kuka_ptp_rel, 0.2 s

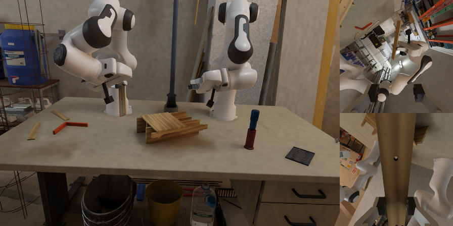R joints 20 25 -24 96 40 116 -1, 547 -236 306, -70 53 -48, -34 -84 -43, 30. L joints 37 2 -23 138 101 72 -170, 531 72 315, 11 -99 -13, 87 3 50, 52. Camera 1474 -35 515, -94 2 -33, 0 100 5

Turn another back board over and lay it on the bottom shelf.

R: PTP_REL {A1 1.43, A2 -4.90, A3 0.96, A4 7.84, A5 10.52, A6 -4.57, A7 7.97}
R: GRIP(1.2)
L: PTP_REL {A1 -0.50, A2 5.08, A3 0.53, A4 -3.20, A5 1.99, A6 7.23, A7 -1.74}
